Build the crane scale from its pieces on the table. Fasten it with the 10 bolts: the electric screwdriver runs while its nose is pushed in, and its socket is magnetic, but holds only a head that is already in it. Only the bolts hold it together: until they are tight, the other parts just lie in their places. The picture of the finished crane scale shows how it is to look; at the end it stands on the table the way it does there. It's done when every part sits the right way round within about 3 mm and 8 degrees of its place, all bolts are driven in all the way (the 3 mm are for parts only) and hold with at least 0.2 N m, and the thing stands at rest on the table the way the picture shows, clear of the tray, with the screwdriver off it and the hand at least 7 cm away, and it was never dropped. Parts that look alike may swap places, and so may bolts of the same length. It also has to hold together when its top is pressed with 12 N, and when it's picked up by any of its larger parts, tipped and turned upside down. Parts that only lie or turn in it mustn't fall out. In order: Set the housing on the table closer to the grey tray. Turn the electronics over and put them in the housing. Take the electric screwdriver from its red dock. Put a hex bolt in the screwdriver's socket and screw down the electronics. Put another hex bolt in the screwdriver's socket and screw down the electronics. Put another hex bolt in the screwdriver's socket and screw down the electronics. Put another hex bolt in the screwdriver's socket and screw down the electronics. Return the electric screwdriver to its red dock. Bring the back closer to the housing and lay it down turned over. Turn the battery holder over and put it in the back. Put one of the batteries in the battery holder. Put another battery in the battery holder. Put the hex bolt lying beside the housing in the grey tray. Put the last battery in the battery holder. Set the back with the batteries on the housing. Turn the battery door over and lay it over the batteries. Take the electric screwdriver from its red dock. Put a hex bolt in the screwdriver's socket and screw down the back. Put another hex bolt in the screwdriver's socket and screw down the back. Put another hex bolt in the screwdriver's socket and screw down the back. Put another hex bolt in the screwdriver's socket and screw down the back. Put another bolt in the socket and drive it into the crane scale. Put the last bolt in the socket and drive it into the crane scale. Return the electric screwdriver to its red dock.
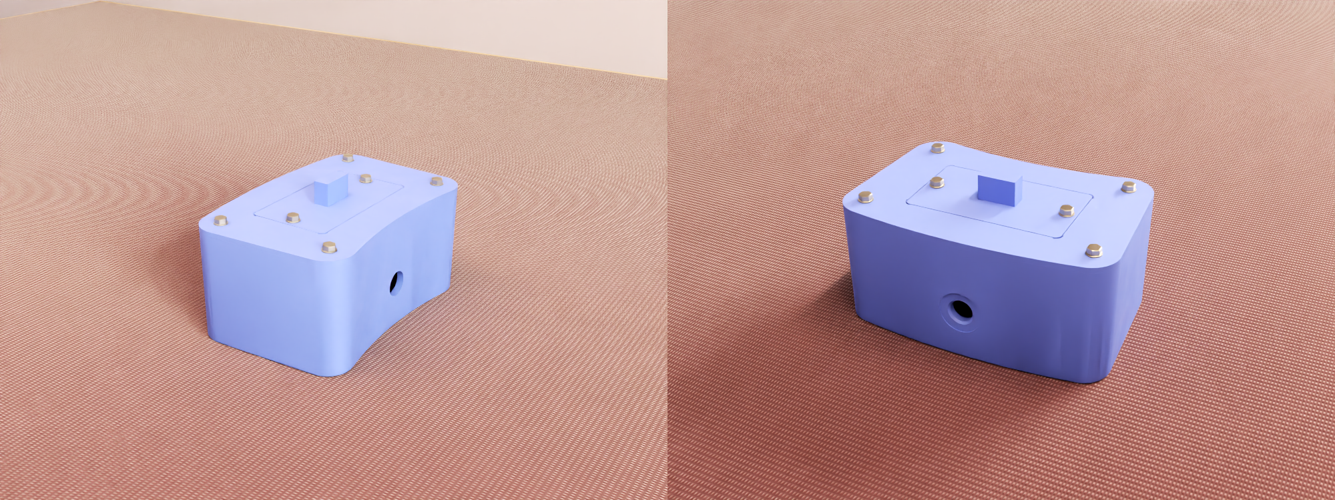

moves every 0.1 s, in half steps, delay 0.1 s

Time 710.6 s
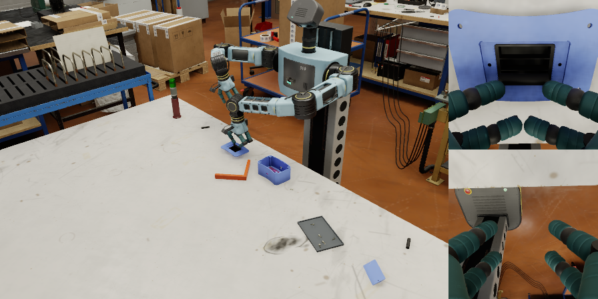C531 R494699703518597515441499580050t519467631i519533631m481532631r481467631e484657770 L502730642508600506441500581030t519523609i519477609m481492607r481509607e567666606

L504504501
L504502499
hold
L503500496
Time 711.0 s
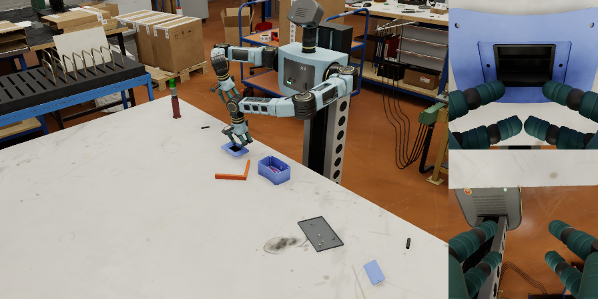C531 R494699703518597515441499580050t519467631i519533631m481532631r481467631e484657770 L502730642508600506441500581030t519523609i519477609m481492607r481509607e567667606

hold
L502502498
L502506500
L502508500
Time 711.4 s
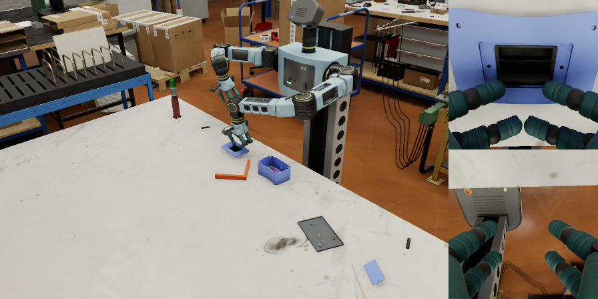C531 R494699703518597515441499580050t519467631i519533631m481532631r481467631e484657770 L502731642508600506441500581030t519523609i519477609m481492607r481509607e567667605

hold
L504504501
hold
hold
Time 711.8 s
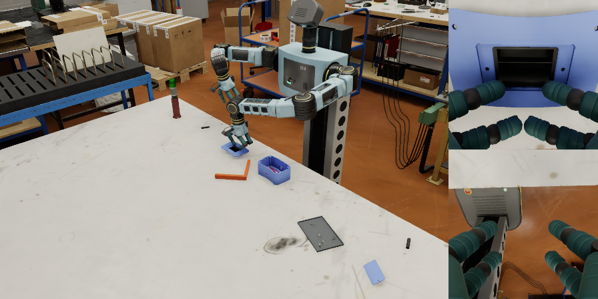C531 R494699703518597515441499580050t519467631i519533631m481532631r481467631e484657770 L502732642508600506441500581030t519523609i519477609m481492607r481509607e567667606

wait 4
Lt500499499i500502499
Lt500501500i500499500
Lt500502500i500498500m500497500r500503500
Lt500503502i500497502m500495500r500505500
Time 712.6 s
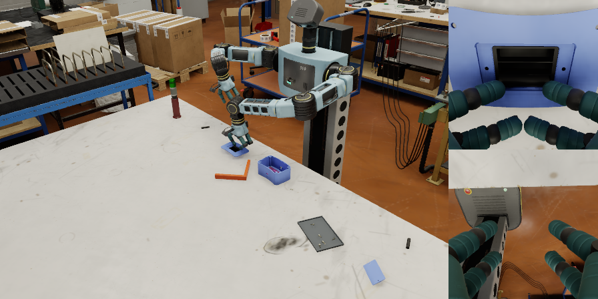C531 R494699703518597515441499580050t519467631i519533631m481532631r481467631e484657770 L502732642508600506441500581030t519523609i519477609m481492607r481509607e567667606

Lt500503502i500496502m500485502r500515502
Lt500501501i500498501m500485503r500514503
hold
Lr500506502
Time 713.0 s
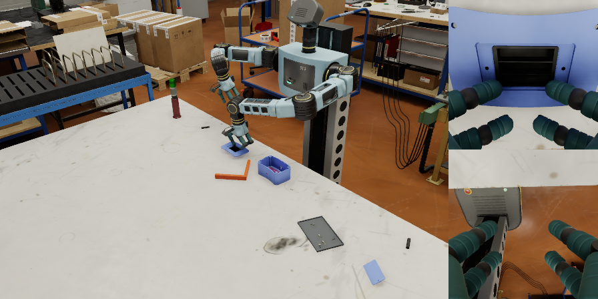C531 R494699703518597515441499580050t519467631i519533631m481532631r481467631e484657770 L502732642508600506441500581035t519526610i519475610m481480609r481520608e567667606

hold
hold
L502492498r500501500
L502480498
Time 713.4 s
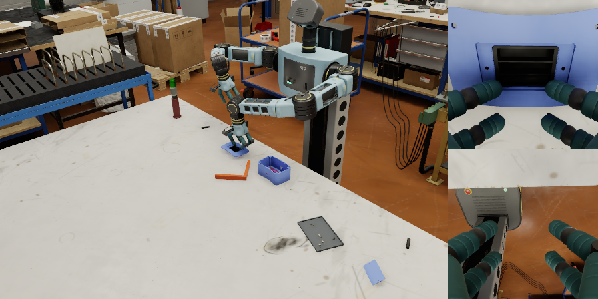C531 R494699703518597515441499580050t519467631i519533631m481532631r481467631e484657770 L502732642508600506441500581035t519526610i519474610m481475610r481525610e567667606

L498464498
L491448494
L485442491
L486444489
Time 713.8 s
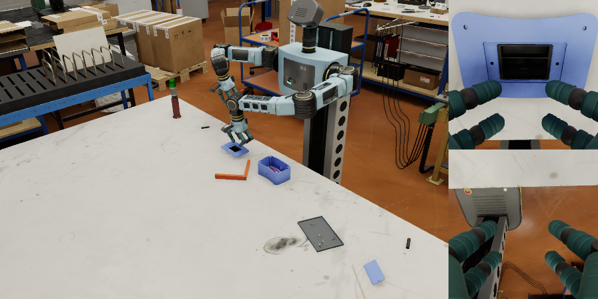C531 R494699703518597515441499580050t519467631i519533631m481532631r481467631e484657770 L501726641507600506441500581035t519526610i519474610m481475610r481526610e567665605

L490456490
hold
hold
hold
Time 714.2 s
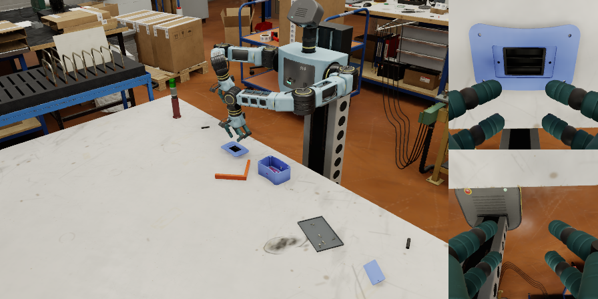C531 R494699703518597515441499580050t519467631i519533631m481532631r481467631e484657770 L499720640508600506441500581035t519526610i519474610m481475610r481526610e566662606

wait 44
Rt500499501i500501501m500503501r500498501
Rt500491502i500509502m500511502r500490502
Rt500479502i500521502m500522502r500478502
Rt500472500i500529500m500529500r500472500
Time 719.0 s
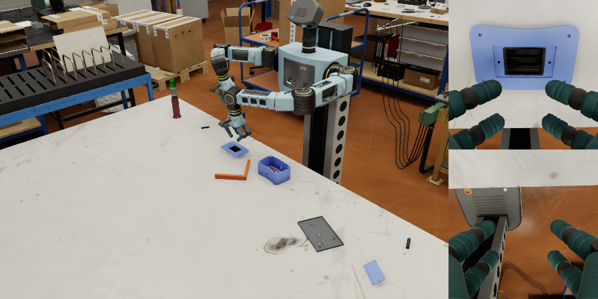C531 R494699703518597515441499580055t519465632i519535632m481535632r481465632e484657770 L499720640508600506441500581035t519526610i519474610m481475610r481526610e566662606

Rt500478498i500525498m500525498r500475498
Rt500486498m500516498
Rt500494498
hold
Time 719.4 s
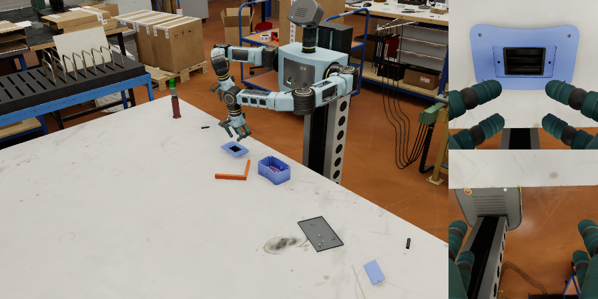C531 R494699703518597515441499580112t519435632i519564632m481565631r481436632e484657770 L499720640508600506441500581035t519526610i519474610m481475610r481526610e566662606

hold
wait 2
R496502501496494501500t500511500i500489500m500489500r500511500
R481508502489484502500t500513500i500488500m500488500r500512500
R460518507479468502500t500512500i500489500m500489500r500511500
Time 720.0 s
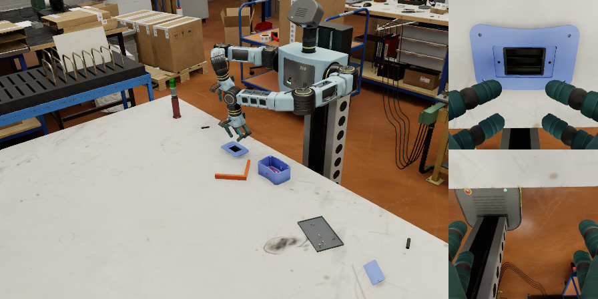C531 R493699703518597514439500579105t519440631i519560632m481561632r481439632e485657770 L499720640508600506441500581035t519526610i519474610m481475610r481526610e566662606

R438530513469450504500t500512500i500489499m500490499r500510499 L502498500
R421538517460436507500t500512496i500489499m500489500r500511500
R408546521453426509500t500512491i500489494m500489497r500511496
R402548522453422513500t500517483i500487487m500489490r500512489
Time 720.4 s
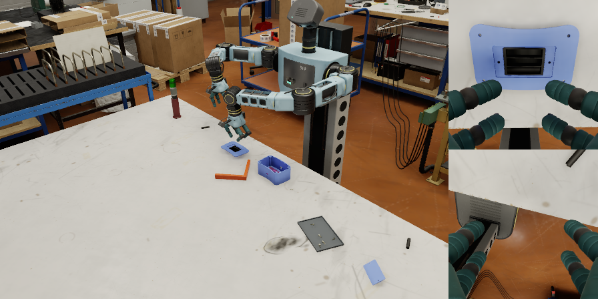C531 R483704705515599501420511559075t519456629i519547631m481548631r481452631e488659776 L499720640508600506441500581035t519526610i519474610m481475610r481526610e566662606

R399548519453420519500t500514485i500483483m500486485r500515484
R401548517454420526500t500505494i500487486m500485484r500514485
R403548516456422528500t500503496i500495494m500495493r500505493
R412544513460428527500i500497496m500495494r500505494
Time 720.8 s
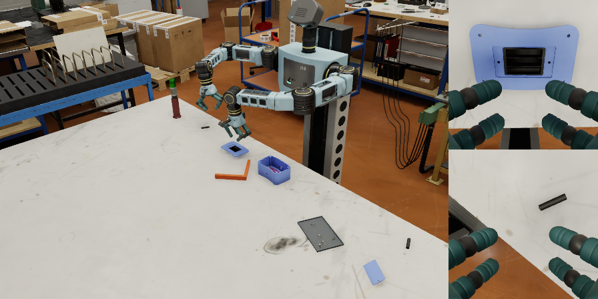C531 R466713708510598481402513516044t519470615i519530615m481531617r481469616e493660784 L499720640508600506441500581035t519526610i519474610m481475610r481526610e566662606

R426536512467442524500t500502498i500499499m500500501r500501500
R447526508474458519500t500504499i500494498m500495499r500505499
R470514506t500504499i500494498m500495499r500505499
Ri500495498m500495498
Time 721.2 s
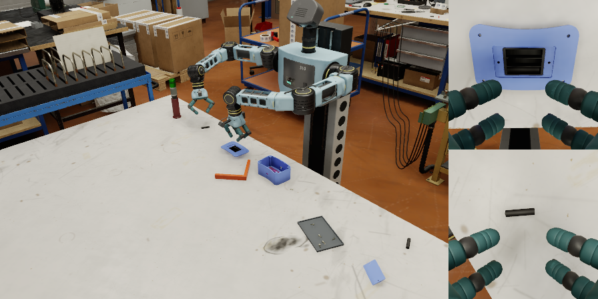C531 R454719710507594466401501483037t519473612i519526613m481529615r481472614e495661787 L499720640508600506441500581035t519526610i519474610m481475610r481526610e566662606

R498500502497496504500t500498500i500503500m500500497r500499498
Rm500502498
hold
hold
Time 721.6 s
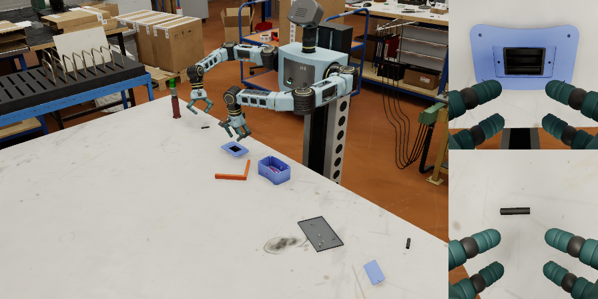C531 R453719710506593464402499480038t519473612i519527612m481527613r481473612e496661788 L499720640508600506441500581035t519526610i519474610m481475610r481526610e566662606

hold
R502498498
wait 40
R505502497504500501500
R510512490514500503500
R516526481526498505500
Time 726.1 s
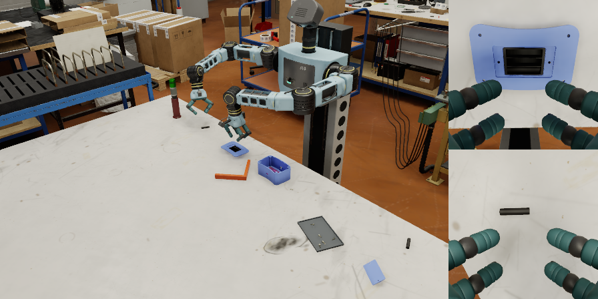C531 R453719710506593464402499480040t519472612i519528612m481528612r481472612e496661788 L499720640508600506441500581035t519526610i519474610m481475610r481526610e566662606

R523542474537496507500
R526552472539496510500
R521552478531498508500
R513546486519498506500
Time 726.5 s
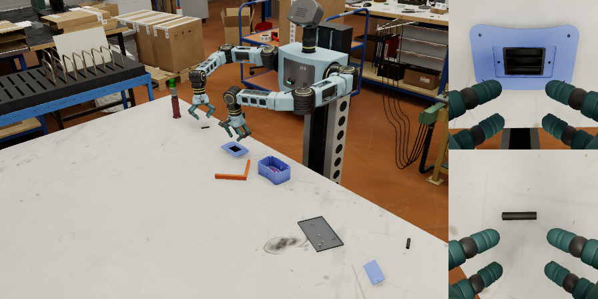C531 R455725707504598481402499478040t519472612i519528612m481528612r481472612e491663781 L499720640508600506441500581035t519526610i519474610m481475610r481526610e566662606

R505540493
R504532499
hold
hold
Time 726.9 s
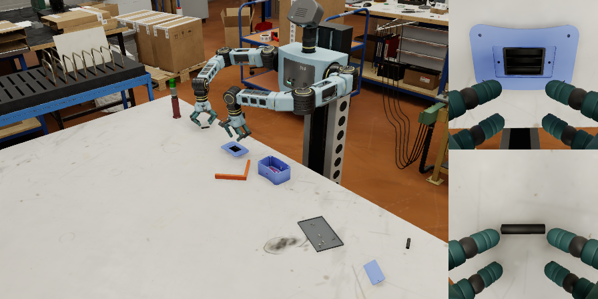C531 R457732705502599489403499477040t519472612i519528612m481528612r481472612e488666777 L499720640508600506441500581035t519526610i519474610m481475610r481526610e566662606

hold
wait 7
R502500500
R502504500
R502506500
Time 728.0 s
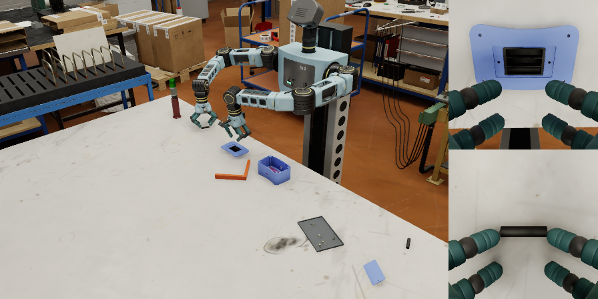C531 R457733705502599489403499477040t519472612i519528612m481528612r481472612e488666777 L499720640508600506441500581035t519526610i519474610m481475610r481526610e566662606

R502508500
R502506500
R502506500
R502506500
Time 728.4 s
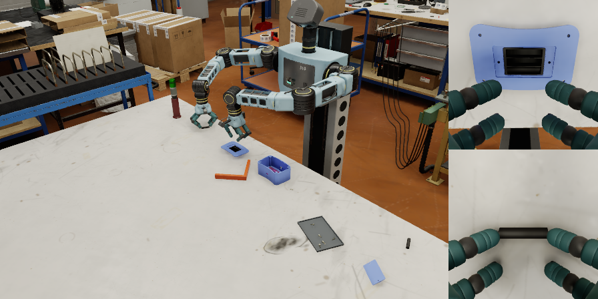C531 R457735705502599489403499477040t519472612i519528612m481528612r481472612e488666777 L499720640508600506441500581035t519526610i519474610m481475610r481526610e566662606

R502498500
hold
hold
hold
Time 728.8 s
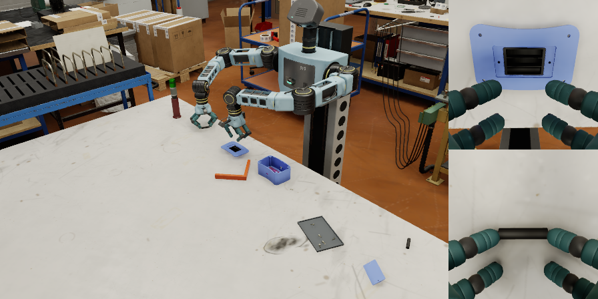C531 R457735705502599489403499477040t519472612i519528612m481528612r481472612e488666777 L499720640508600506441500581035t519526610i519474610m481475610r481526610e566662606

Rm500501501
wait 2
Rt500503497i500497497m500497497r500503497
Rt500509497i500491497m500491497r500509497
Rt500509498i500491497m500491497r500510498
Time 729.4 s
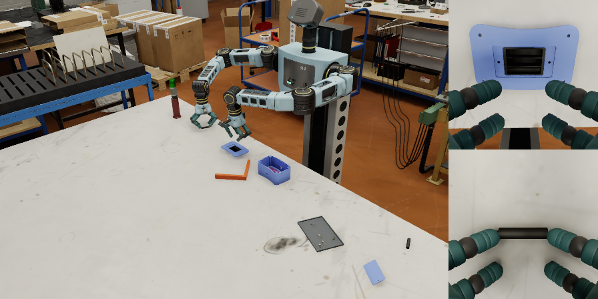C531 R457735705502599489403499477039t519473612i519528612m481528612r481473612e488666777 L499720640508600506441500581035t519526610i519474610m481475610r481526610e566662606

Rt500498501i500501500m500491498r500510499
Rr500506500
Rm500495500r500505500
Rt500499500i500501500m500499500r500501500
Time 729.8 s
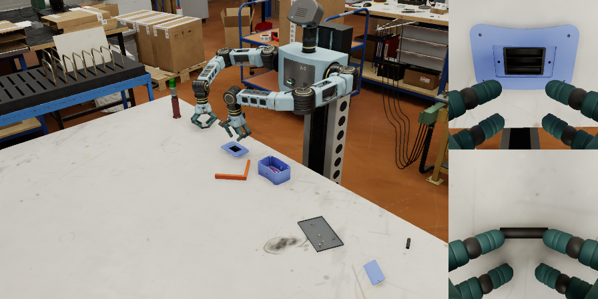C531 R457735705502599489403499477031t519477610i519524610m481519609r481483609e488666777 L499720640508600506441500581035t519526610i519474610m481475610r481526610e566662606

Rt500502499i500497499m500498499r500502498
Rt500504498i500495498m500497498r500503497
hold
Rt500503497i500495497m500495498r500505498
